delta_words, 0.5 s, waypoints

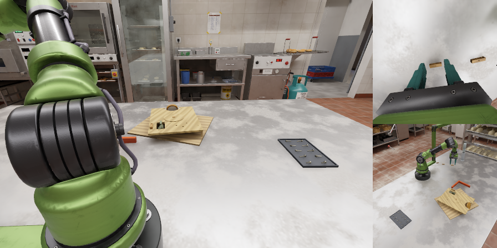R -526 278 278, 0 100 0, 57 0 -82, 46. Camera 314, -1 43 90, 100 1 0

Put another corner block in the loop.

R right 1 down 9 away 1
